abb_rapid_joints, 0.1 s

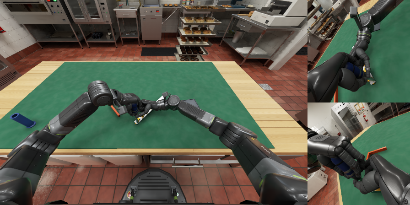R joints 53 23 -67 81 124 -42 1, 427 103 113, -61 72 -31, 76 65 0, 7, tips 15 31 123, 16 61 125, 6 45 63, -10 43 56, -22 42 51. L joints 48 40 -43 122 56 -80 16, 429 101 138, -1 -3 -100, -71 71 -1, 23, tips 23 -26 124, 24 -64 125, 6 -64 125, -10 -43 56, -22 -42 50. Torso joints 263. Base. Head 0 46. Camera 106 1 589, 65 0 -76, 0 -100 0
T_ROB_R: MoveAbsJ [52.8,23.1,-67.2,81.0,124.0,-42.0,1.5], vmax, fine, tool0;
T_ROB_R: g_MoveTo 7.1;
T_ROB_R: Set_thumb [15.3,31.2,122.9];
T_ROB_R: Set_index [16.0,61.4,125.1];
T_ROB_R: Set_middle [6.2,45.2,62.9];
T_ROB_R: Set_ring [-9.7,43.0,55.8];
T_ROB_R: Set_little [-22.0,41.7,51.1];
T_ROB_L: MoveAbsJ [47.7,39.6,-43.2,121.8,56.2,-80.5,15.7], vmax, fine, tool0;
T_ROB_L: g_MoveTo 22.8;
T_ROB_L: Set_thumb [22.8,-26.4,124.1];
T_ROB_L: Set_index [23.9,-64.1,124.9];
T_ROB_L: Set_middle [5.9,-64.3,124.7];
T_ROB_L: Set_ring [-9.7,-43.2,55.7];
T_ROB_L: Set_little [-22.3,-42.1,50.5];
Set_torso [262.9];
Set_base [0.0,0.0,0.0];
Set_head [0.0,45.7];

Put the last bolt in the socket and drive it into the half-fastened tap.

T_ROB_R: MoveAbsJ [52.8,23.3,-67.2,80.9,124.0,-42.1,1.5], vmax, fine, tool0;
T_ROB_R: g_MoveTo 7.8;
T_ROB_R: Set_thumb [15.8,30.3,123.0];
T_ROB_R: Set_index [15.6,61.5,124.8];
T_ROB_R: Set_middle [6.2,45.3,62.9];
T_ROB_R: Set_ring [-9.8,43.2,55.7];
T_ROB_R: Set_little [-21.4,41.0,51.3];
T_ROB_L: MoveAbsJ [47.6,39.7,-43.1,121.9,56.3,-80.5,15.7], vmax, fine, tool0;
T_ROB_L: g_MoveTo 7.8;
T_ROB_L: Set_thumb [19.6,-59.0,111.3];
T_ROB_L: Set_index [21.3,-48.9,120.1];
T_ROB_L: Set_middle [5.9,-49.0,118.2];
T_ROB_L: Set_ring [-9.8,-43.3,55.6];
T_ROB_L: Set_little [-22.1,-42.1,50.4];
